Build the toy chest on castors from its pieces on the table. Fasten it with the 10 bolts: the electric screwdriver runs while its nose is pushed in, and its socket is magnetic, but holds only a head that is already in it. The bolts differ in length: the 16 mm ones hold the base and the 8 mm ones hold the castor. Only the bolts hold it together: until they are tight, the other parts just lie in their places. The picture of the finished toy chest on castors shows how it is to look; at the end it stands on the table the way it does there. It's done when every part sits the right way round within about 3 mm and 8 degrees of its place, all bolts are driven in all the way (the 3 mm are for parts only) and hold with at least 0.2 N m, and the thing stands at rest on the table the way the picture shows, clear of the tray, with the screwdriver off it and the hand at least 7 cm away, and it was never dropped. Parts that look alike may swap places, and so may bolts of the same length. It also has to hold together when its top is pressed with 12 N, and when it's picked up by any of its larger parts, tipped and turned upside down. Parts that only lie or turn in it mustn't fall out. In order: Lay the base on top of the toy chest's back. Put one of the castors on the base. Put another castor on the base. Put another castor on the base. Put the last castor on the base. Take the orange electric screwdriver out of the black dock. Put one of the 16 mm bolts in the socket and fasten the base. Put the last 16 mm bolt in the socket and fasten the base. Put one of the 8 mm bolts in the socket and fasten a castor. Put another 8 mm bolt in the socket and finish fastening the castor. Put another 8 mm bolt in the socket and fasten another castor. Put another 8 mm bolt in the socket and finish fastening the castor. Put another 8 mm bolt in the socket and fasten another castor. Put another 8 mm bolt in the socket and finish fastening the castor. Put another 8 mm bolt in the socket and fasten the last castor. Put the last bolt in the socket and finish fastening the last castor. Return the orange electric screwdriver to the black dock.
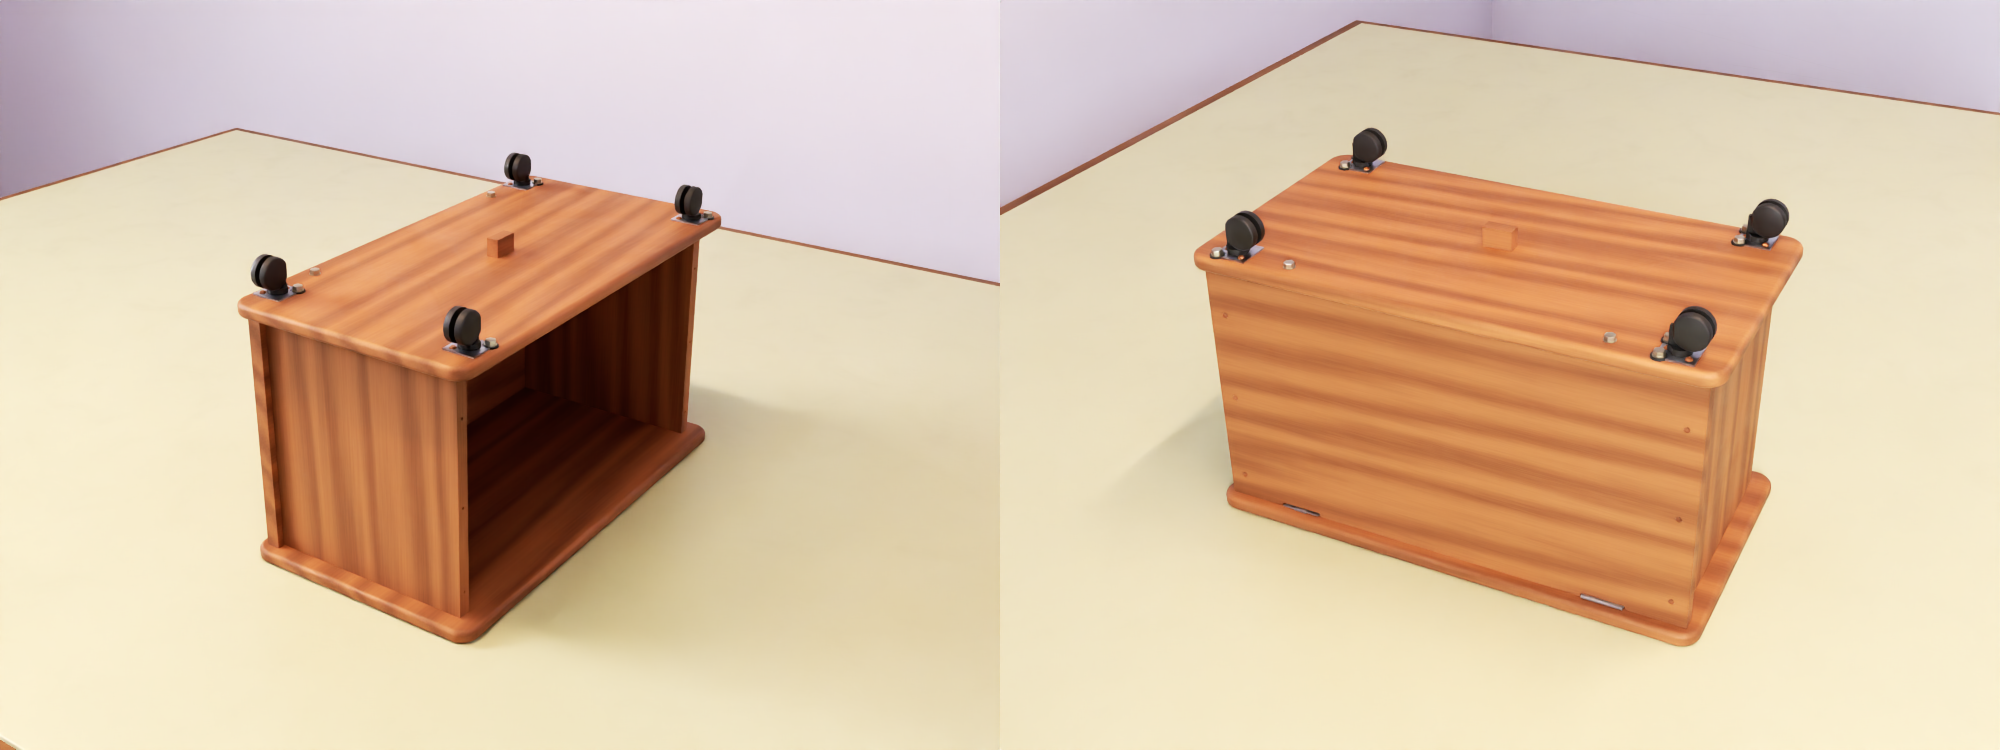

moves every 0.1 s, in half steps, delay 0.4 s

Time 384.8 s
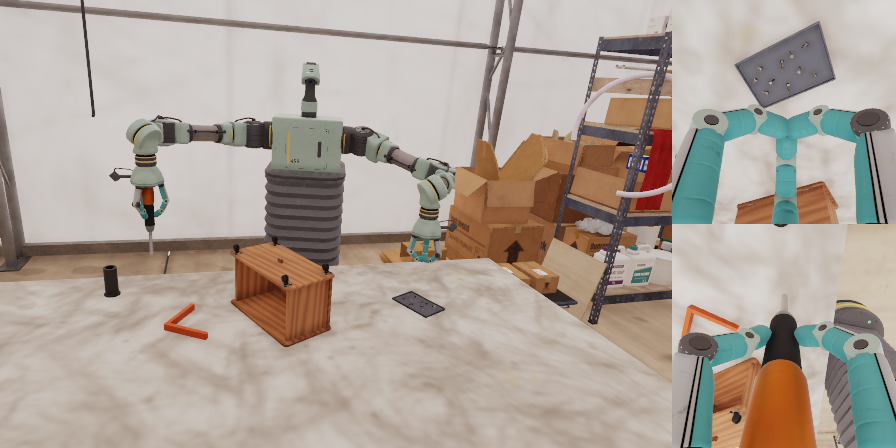C518 R365611581500600500530500595022t500479644i517509644m484508644e352559650 L579640585501600500570499428000t500510629i506499630m495499629e600583653

Rt501525486
Rt501524486
Rt501524486
Rt501525486
Rt501525486
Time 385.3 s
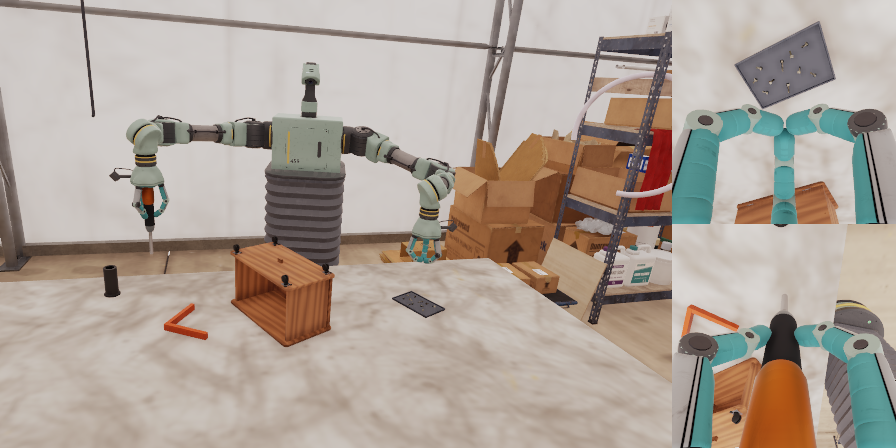C518 R365611581500600500530500595022t500479644i517509644m484508644e352559650 L579640585501600500570499428004t500510633i508495632m492495632e600583653

Rt501525486
Rt501524486
Rt501524486
Rt501525486
Rt501525486
Rt501525486
Rt501524486
Rt501524486
Rt501525486
Rt501525486m530482474
Rt501525486i467479471
Rt501524486
Rt501524486 L499500503
Rt501525486 L502508504498500501500
Rt501525486 L502522504496500500500
Rt501525486 L504546505494498500500
Rt501525486 L505570507489496500500
Rt501525486 L508592508487494499500e496564526
Rt501525486 L506604508484494498500
Rt501525486 L506608508484494498500
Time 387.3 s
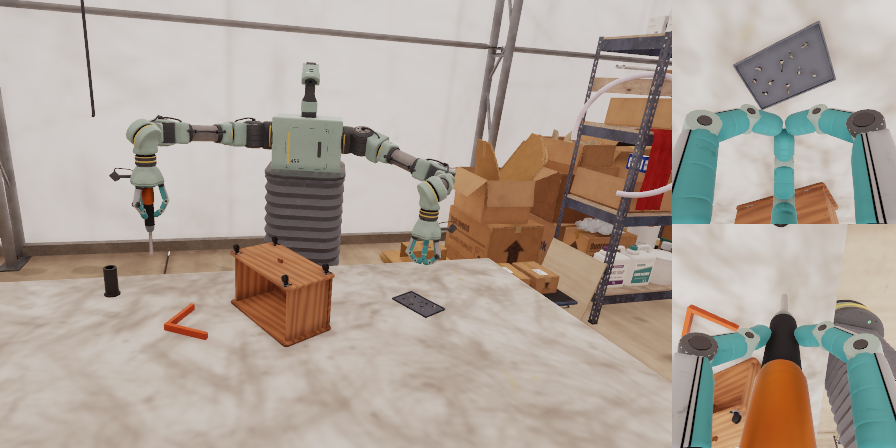C518 R365611581500600500530500595022t500479644i517509644m484508644e352559650 L579641585501600499570499428004t500510633i508495632m492495632e600584654

Rt501525486 L505604511487494499500
Rt501525486 L504590509
Rt501525486 L501574508
Rt501525486 L500552504
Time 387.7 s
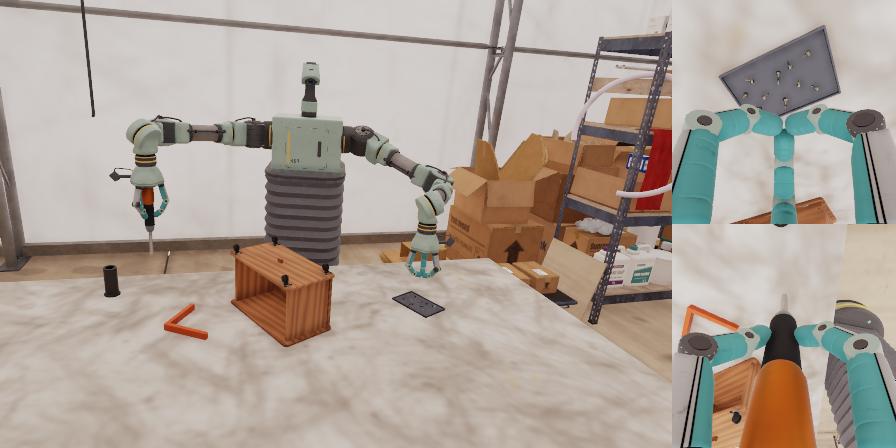C518 R365611581500600500530500595022t500479644i517509644m484508644e352558650 L580655585501600493571494430004t500510633i509495632m492495632e600591657

Rt501525486 L499534503
Rt501525486 L501518502
Rt501525486
Rt501525486
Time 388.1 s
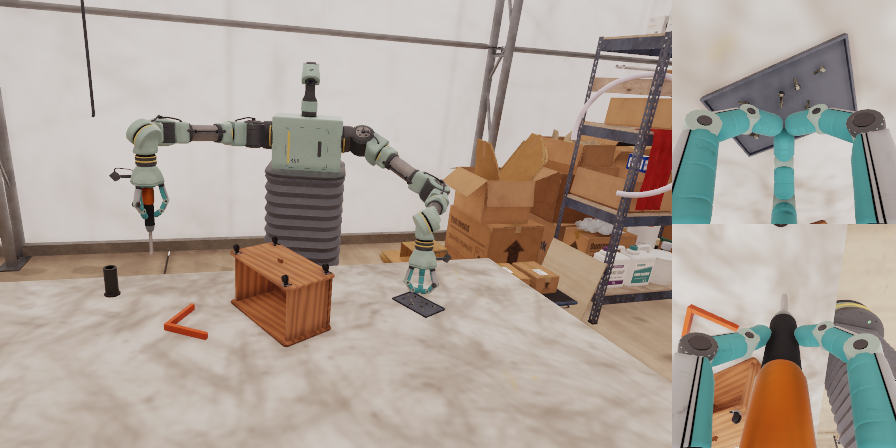C518 R365611581500600500530500595022t500479644i517509644m484508644e352558650 L580669586502599488573491432004t500510633i509495632m492495632e599600661

Rt501525486
Rt501525486
Rt501525486
Rt501525486
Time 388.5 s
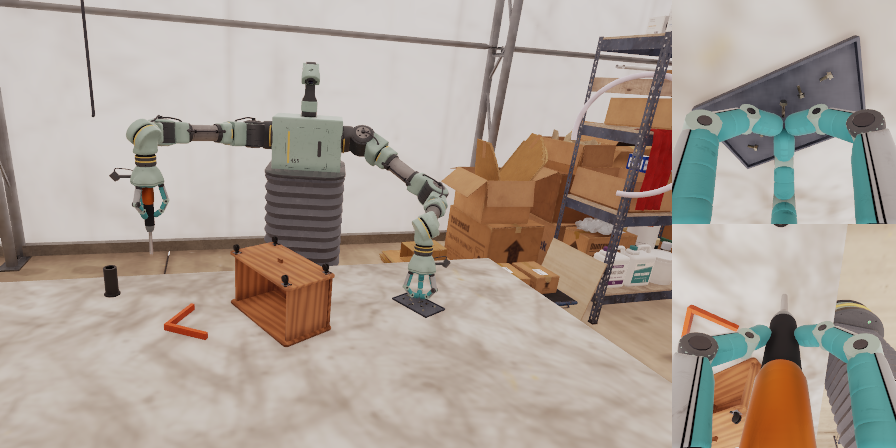C518 R365611581500600500530500595022t500479644i517509644m484508644e352558650 L580672586502599488573490432004t500510633i509495632m492495632e598602661

Rt501525486
Rt501525486
Rt501525486 L501498502501500502500
Rt501525486 L501502502505502507500
Rt501525486m530482475 L500506500510502513500
Rt501525486 L501510497514504518500
Rt501525486 L501514497512504519500
Rt501525486 L502514499511504515500
Rt501525486 L501514502
